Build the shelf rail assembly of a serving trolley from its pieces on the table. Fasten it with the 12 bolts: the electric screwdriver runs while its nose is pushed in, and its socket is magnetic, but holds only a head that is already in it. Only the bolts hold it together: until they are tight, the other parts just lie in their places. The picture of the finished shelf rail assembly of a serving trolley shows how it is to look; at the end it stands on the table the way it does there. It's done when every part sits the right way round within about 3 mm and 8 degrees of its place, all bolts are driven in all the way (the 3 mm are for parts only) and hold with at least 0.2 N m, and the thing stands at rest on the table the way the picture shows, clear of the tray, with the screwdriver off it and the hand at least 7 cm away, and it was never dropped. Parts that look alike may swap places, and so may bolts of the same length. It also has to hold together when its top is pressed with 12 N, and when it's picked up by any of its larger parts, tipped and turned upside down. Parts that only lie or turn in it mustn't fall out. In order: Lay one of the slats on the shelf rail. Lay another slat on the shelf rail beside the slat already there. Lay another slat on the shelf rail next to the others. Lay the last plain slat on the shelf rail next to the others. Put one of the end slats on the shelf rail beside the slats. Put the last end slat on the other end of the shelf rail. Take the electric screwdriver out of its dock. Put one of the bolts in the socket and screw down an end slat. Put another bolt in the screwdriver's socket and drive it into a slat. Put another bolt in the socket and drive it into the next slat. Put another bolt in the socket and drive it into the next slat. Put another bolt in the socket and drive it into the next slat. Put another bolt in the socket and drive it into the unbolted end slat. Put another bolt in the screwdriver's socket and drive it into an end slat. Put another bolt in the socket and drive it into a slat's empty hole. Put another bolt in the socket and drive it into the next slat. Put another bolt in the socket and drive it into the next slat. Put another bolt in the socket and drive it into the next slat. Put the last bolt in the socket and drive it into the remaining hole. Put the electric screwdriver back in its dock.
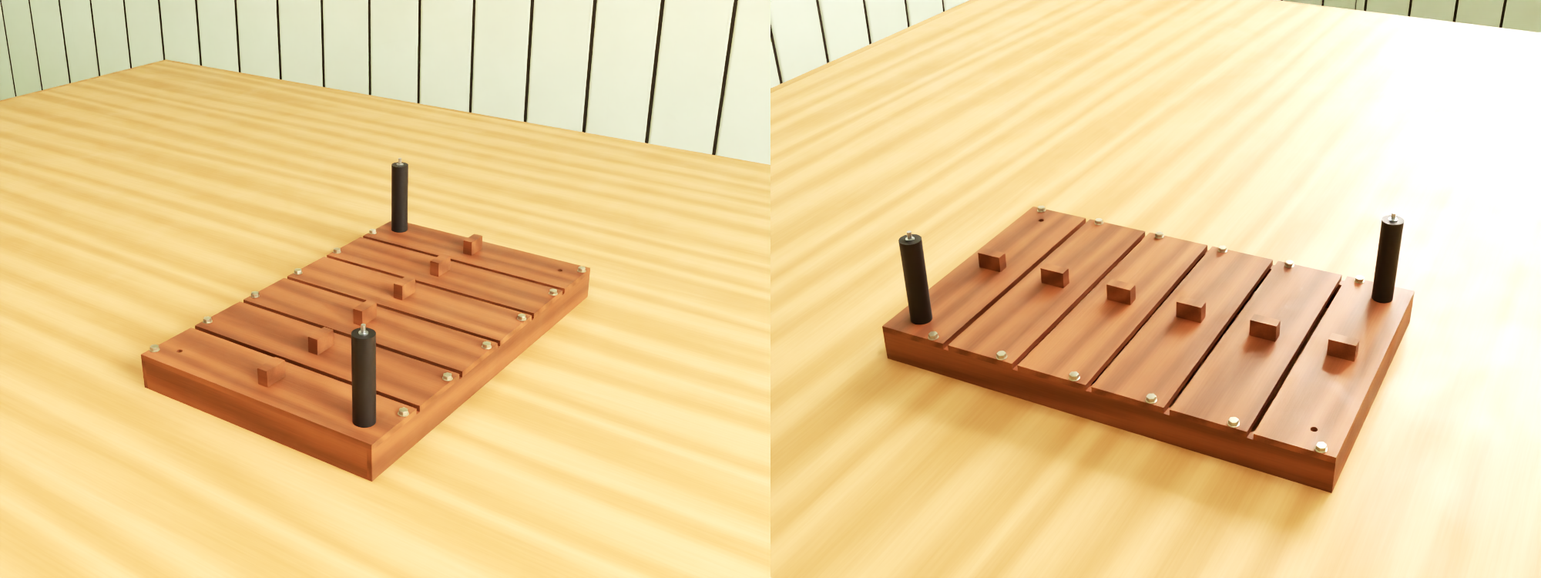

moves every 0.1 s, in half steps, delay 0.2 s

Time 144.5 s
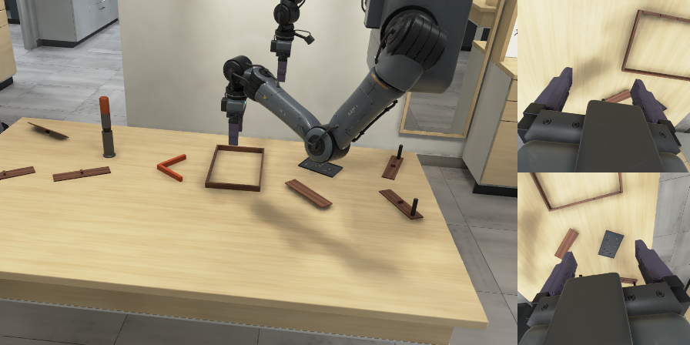C528 R529633677500600500509500600094e577520714 L492660603499600500510500600094e553633544

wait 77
B503499504
B510496514
B519493526
B528491536
B536489546
B542487555
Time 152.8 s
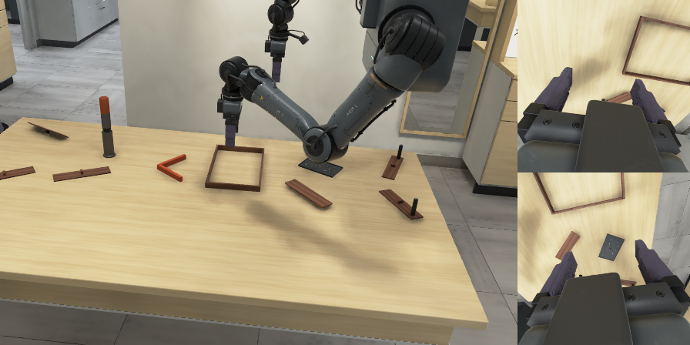C528 R521633676500600500505500600094e567520715 L488661600499600500505500600094e551633544

B547486562
B552485568
B555485573
B557484576
B558484576
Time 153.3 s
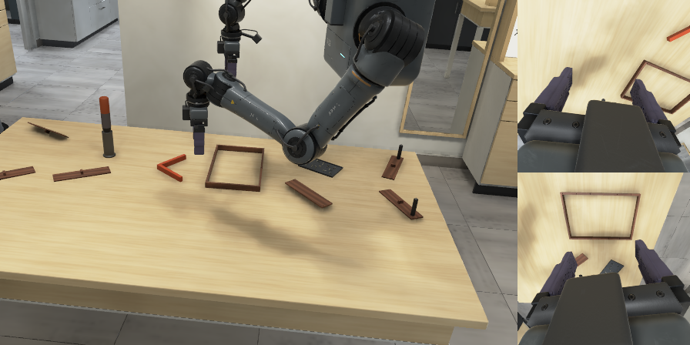C528 R478633664500600500483500599094e515520711 L462660582499600500484500599094e536633541

B557484574
B555484572
B551485568
B546486562
B541488554
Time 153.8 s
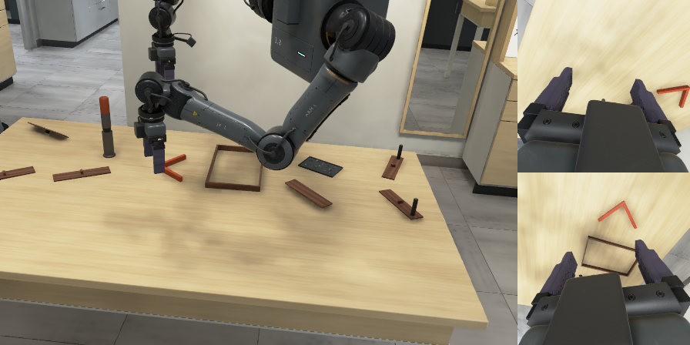C528 R428633633500600500456500590094e450520689 L436660550499600500456500590094e519633532

B534490545
B526492535
B518494525
B510496514
hold
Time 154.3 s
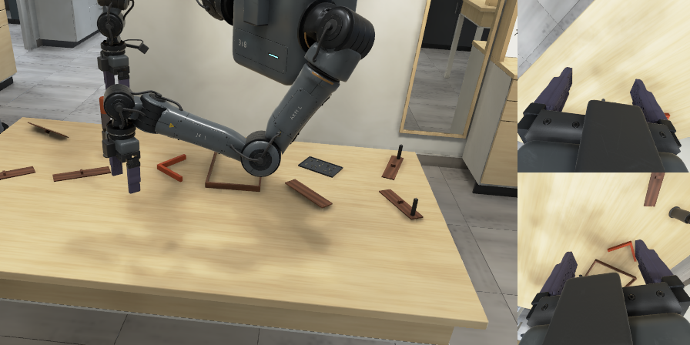C528 R400633604500600500439500579094e411520664 L424660525499600500439500579094e510633524

hold
hold
hold
hold
hold
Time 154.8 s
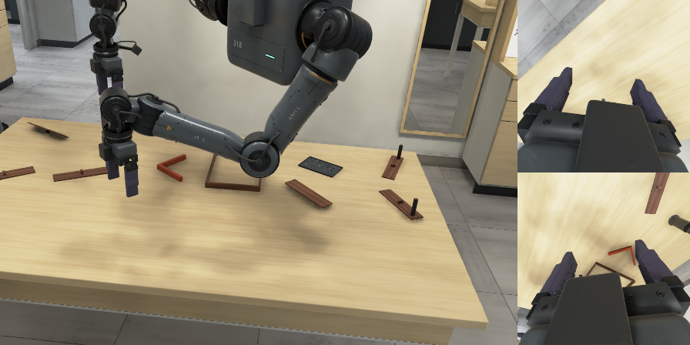C528 R398633601500600500437500578094e406520661 L424660522499600500437500578094e509633523

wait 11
R500500500500500500460
R500500500500500500460
R500500500500500500460
hold
R500500500500500500460
R500500500500500500460
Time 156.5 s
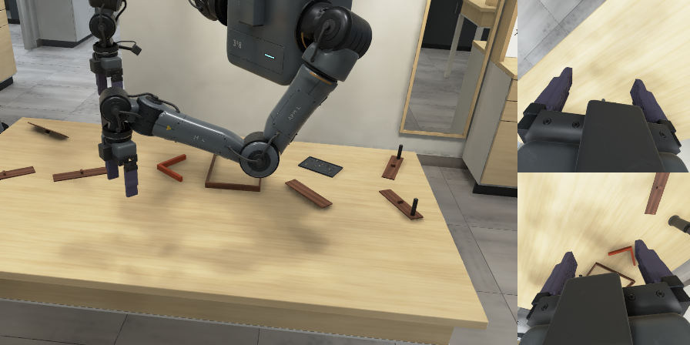C528 R398633601500600500437500578087e406520660 L423660522499600500437500578094e508633522

R500500500500500500470
hold
hold
hold
hold
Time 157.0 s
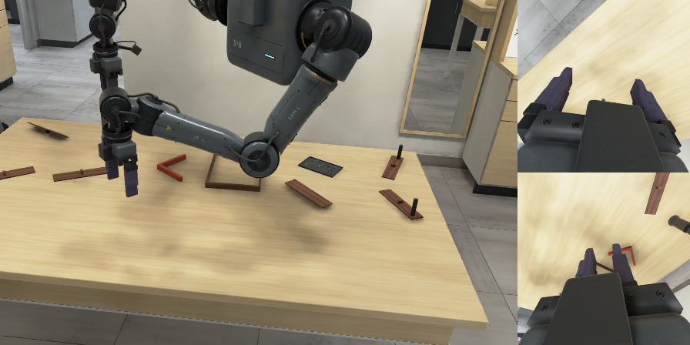C528 R398633601500600500437500578028e406520660 L423660522499600500437500578094e508633522

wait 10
R498502496498500500500
R497504492494500501500
R495506489492500503500e499524522
R492508487488500503500
R490510483486500504500e498540534
R486510480485500506500e496546537
R484510480483502506500e501554540
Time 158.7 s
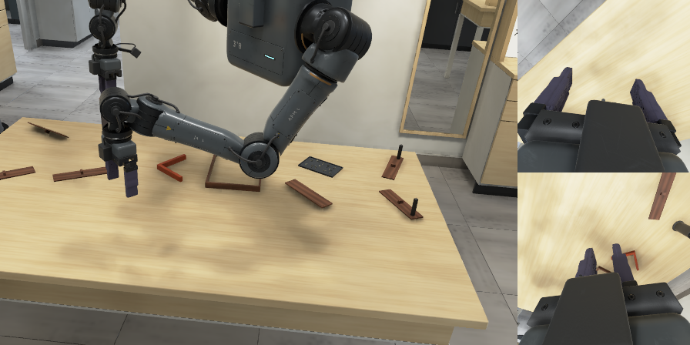C528 R397634598499600494437504578028e406525664 L423660522499600500437500578094e508634522

R482510480481504508500e505562546
R480512480479504511500e510570547
R476512481479506511500e514576549
R472510483479508511500
R471512489479510512500e528586547
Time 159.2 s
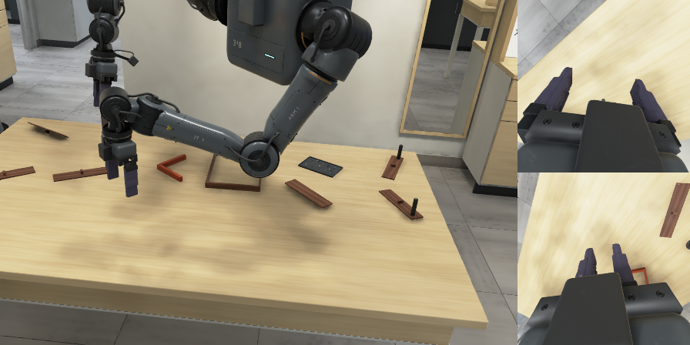C528 R392637593492597477438513577028e407540676 L423660522499600500437500578094e509633522

R469512496482514514500
R470514501483516512500
R469514508485516512500e547594537
R470516516487518514500
R471520524491522513500
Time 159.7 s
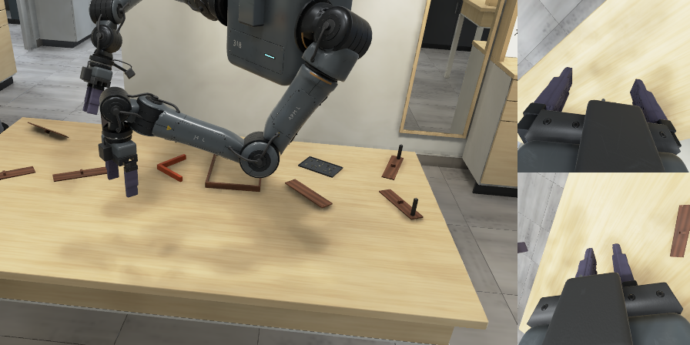C528 R384640590478589461445522581028e415564688 L423660522499600500437500578094e508633522

R475522529493522511500e557582520
R478522535495522509500e564584515
R482526538497522506500e565578508
R486528538499522506500e563566503
R493528541501522506500e561560501
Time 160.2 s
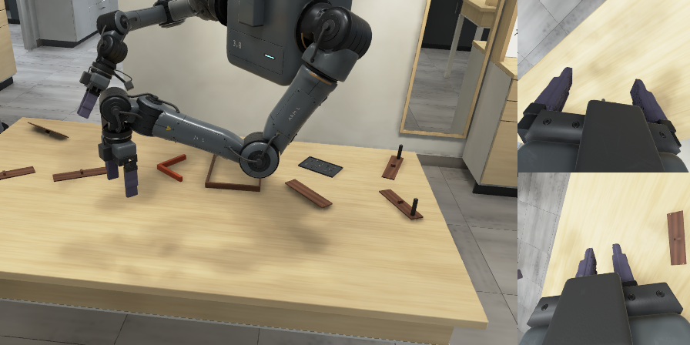C528 R376646598461583460459524588028e431588695 L423660522499600500437500578094e508633522

R497528541502520504500e558554497
R500528538502518502500e554548494
R502524534502516500500e547540492
R504522532504514500500e541532491
R505518526504510500500e533526492
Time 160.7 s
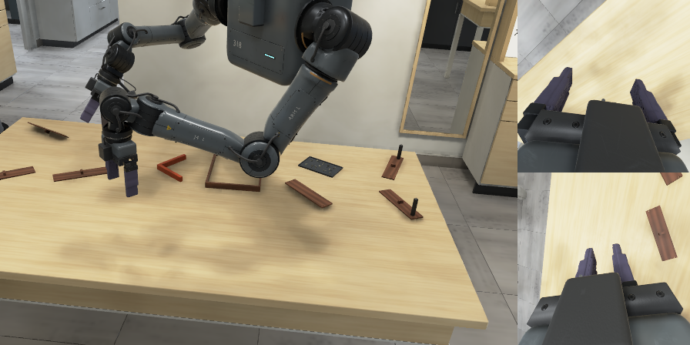C528 R374654608451581469476522595028e447604695 L423660522499600500437500578094e508633522

R506516519502508500500
R504510514502506500500e518512496
R501504506
R500502502
hold
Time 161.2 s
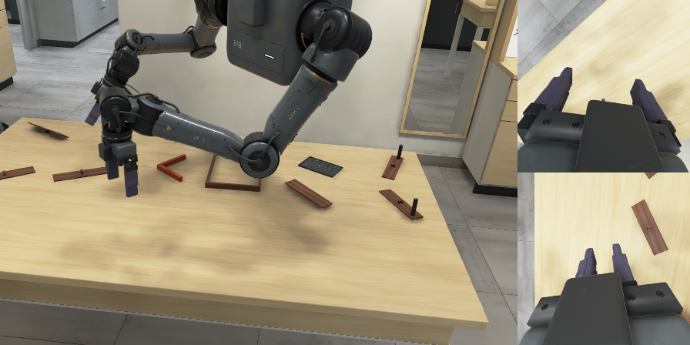C528 R375659615449582475485520597028e456611693 L423660522499600500437500578094e508633522

hold
hold
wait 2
R498500500500502500500
R485498506500506502500
R460498519501512506500e501514490
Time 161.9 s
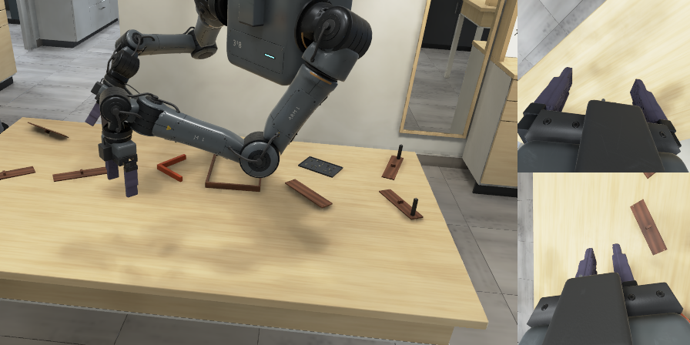C528 R375659615448582476486520597028e457611693 L423660522499600500437500578094e509633522

R434496538499520510500
R414498558500530514500e507530477
R403504582504540514500e506542465
R401512604505550509500e503546457
R412526625507558505500e502546449
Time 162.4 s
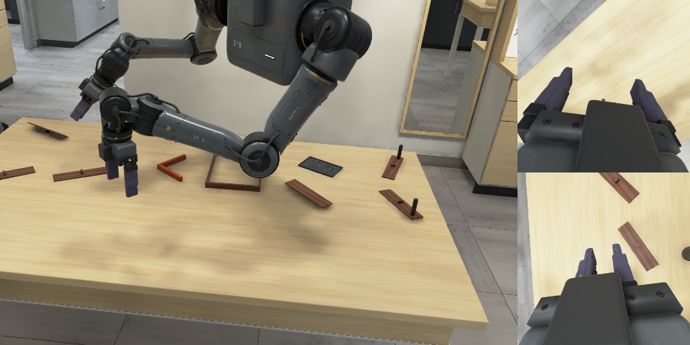C528 R359659626438578487503519598028e457615690 L423660522499600500437500578094e509633522

R436548640508562497500e503550441
R471574644504564485500e499550436
R507598630501564474500e494546430
R526602588494558468500e485542423
R528586529484548470500
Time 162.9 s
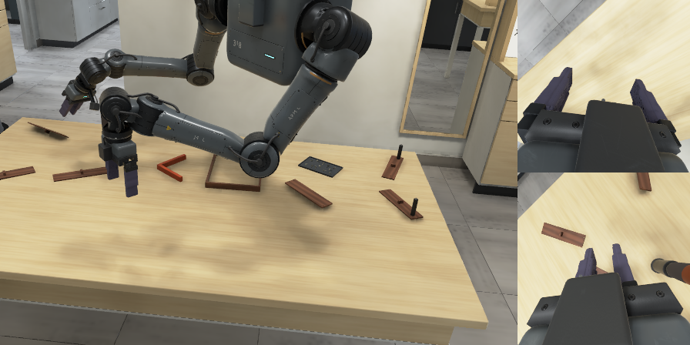C528 R342672662446581525556512582028e457629674 L423660522499600500437500578094e508633522

R520566482477540475500e464528414
R515554454471532477500
R516550434469526477500
R515542424471520477500
R513534422475514479500
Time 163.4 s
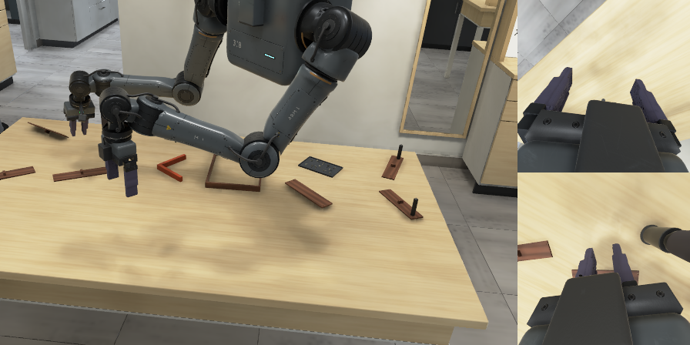C528 R348693662481596521585506552028e449638650 L423660522499600500437500578094e508633522

R510526428478510482500
R509518441482508488500
R507510457487504491500
R503506477
R501502494498500498500
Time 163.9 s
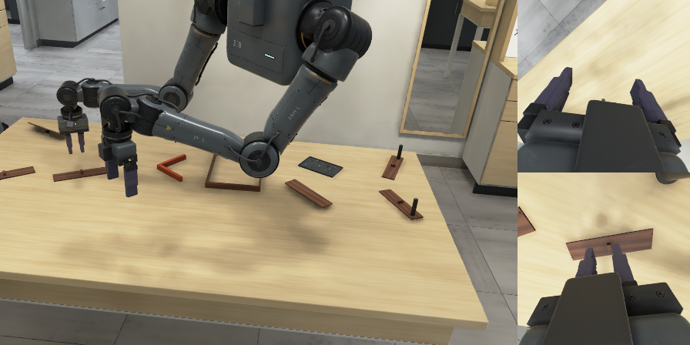C528 R351701643498600502591501542028e442639634 L423660522499600500437500578094e508633522

R500500500
hold
hold
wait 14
R502504498
R504512498
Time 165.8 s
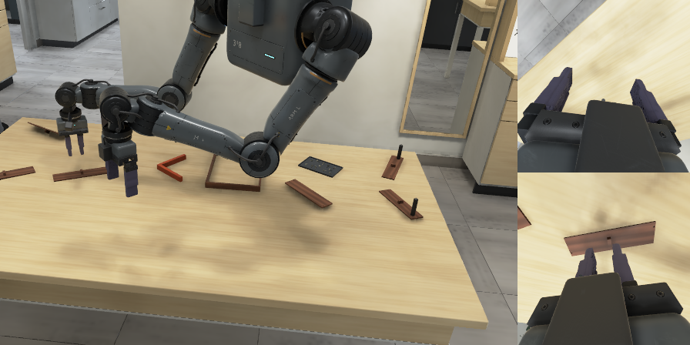C528 R351701641500600500591500542028e441639632 L423660522499600500437500578094e508633522

R509526495
R513540494
R515548492
R515550492
R511546495
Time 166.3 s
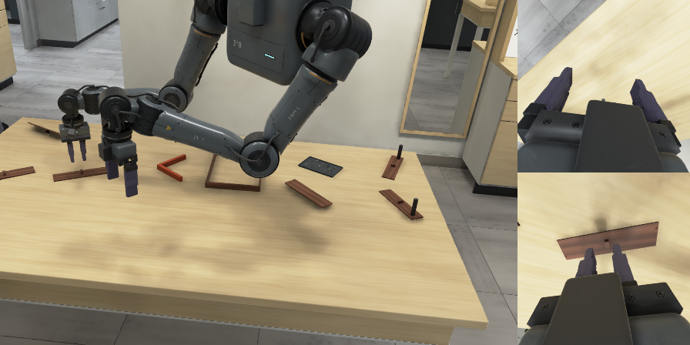C528 R353708640500600500591500542028e442639632 L423660522499600500437500578094e508633522

R506536497
R502522500
R498512500
R500508500
hold
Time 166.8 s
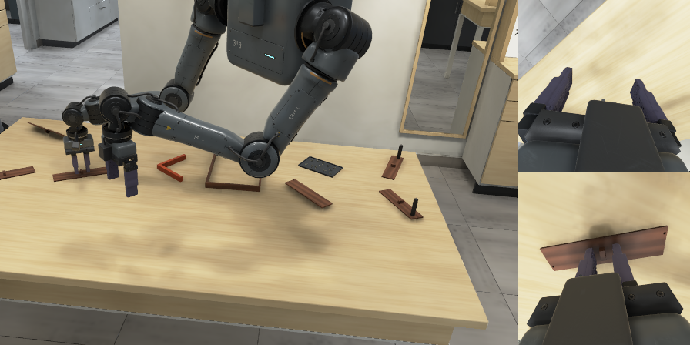C528 R355718639500600500591500541028e442639633 L423660522499600500437500578094e508633522

R500500500
R500500500500500500472
hold
hold
hold
hold
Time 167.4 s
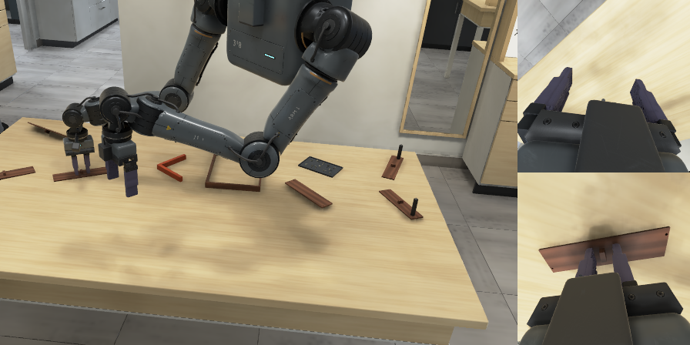C528 R355719639500600500591500542026e442639633 L423660522499600500437500578094e508633522

R500500500
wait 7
R500496500
R500488500
R500476500
R498460498
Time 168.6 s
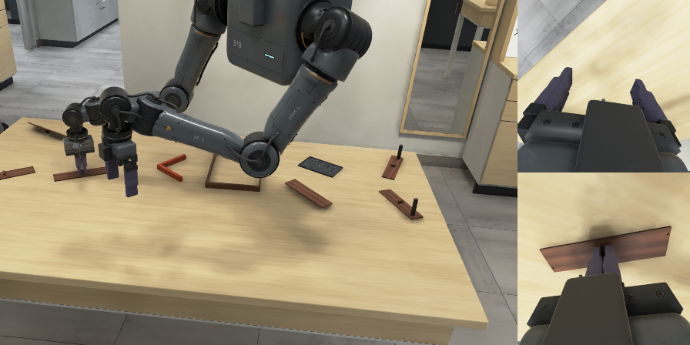C528 R355718639500600500591500542007e442639633 L423660522499600500437500578094e508633522

R498444498
R498428498
R498422500
R500430500
R500444500
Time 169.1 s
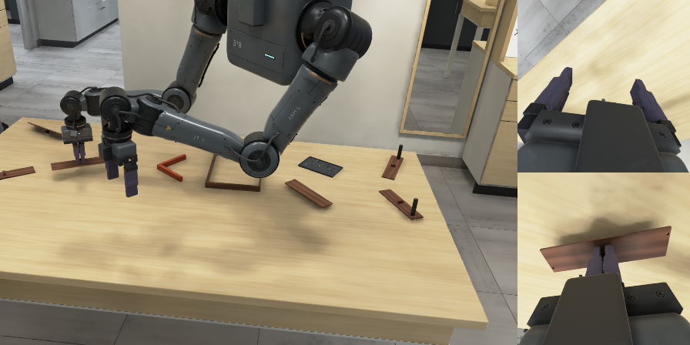C528 R355705639499600500591501542007e445640631 L423660522499600500437500578094e508633522

R500462502
R500478502
hold
R500498500
hold
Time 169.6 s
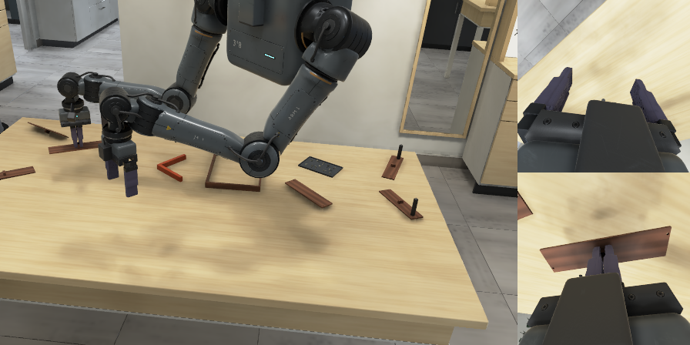C528 R355692639500600500591500542007e445640629 L423660522499600500437500578094e508633522

hold
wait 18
B497502499
B491507496
B484512493
B477518491
